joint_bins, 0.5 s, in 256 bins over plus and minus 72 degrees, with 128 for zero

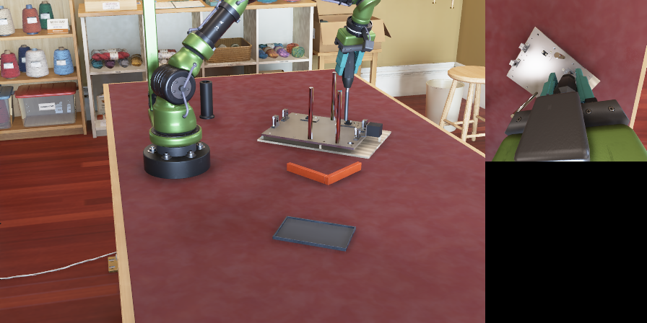R joints -20 41 -23 64 -112 -98 106, 509 149 188, -6 37 -93, 99 16 0, 37. Camera -162 -1522 617, 20 91 -37, 98 -22 -1

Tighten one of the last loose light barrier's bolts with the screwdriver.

128 128 128 128 128 128 128 55
